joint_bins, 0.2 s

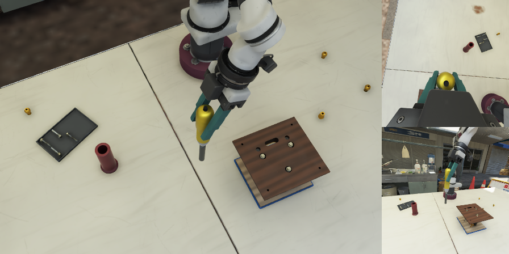R joints 17 17 82 -49 90 51, 379 -210 330, -1 -38 -92, -100 0 1, 35. Camera 719 -395 1005, -45 21 -87, 43 90 0

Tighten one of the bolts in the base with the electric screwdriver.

105 131 126 122 139 146 1
